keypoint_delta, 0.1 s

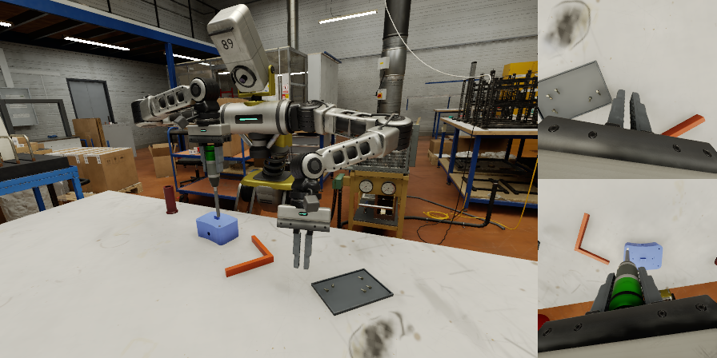R -166 161 695, 0 100 -1, -91 0 41, 35. L 56 328 471, -10 94 -32, -97 -3 24, 10. Base. Camera 406, -1 28 96, 100 5 0

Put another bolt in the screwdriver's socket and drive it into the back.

R500499500491500504509500496 L529502503517508510528507526
